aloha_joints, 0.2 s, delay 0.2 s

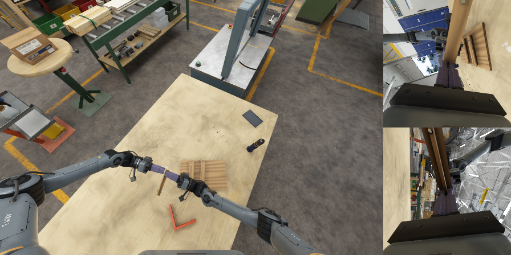R joints 8 15 -76 68 17 47 87, 301 136 165, 37 89 27, -46 -7 88, 5. L joints 50 54 -103 84 -23 58 82, 317 164 180, -26 -94 -22, 46 8 -88, 6. Torso joints 577. Base. Head 0 64. Camera 222 0 929, 44 0 -90, 0 -100 0
[0.870, 0.943, -1.803, 1.474, -0.406, 1.006, 1.439, 0.07, 0.133, 0.257, -1.323, 1.191, 0.293, 0.819, 1.526, 0.06, 0.577, 0.000, 0.000, 0.000, 0.002, 1.118]

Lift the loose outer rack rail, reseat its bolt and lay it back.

[0.876, 0.948, -1.806, 1.470, -0.413, 1.015, 1.433, 0.00, 0.134, 0.257, -1.322, 1.191, 0.292, 0.819, 1.528, 0.00, 0.577, 0.000, 0.000, 0.000, 0.004, 1.118]
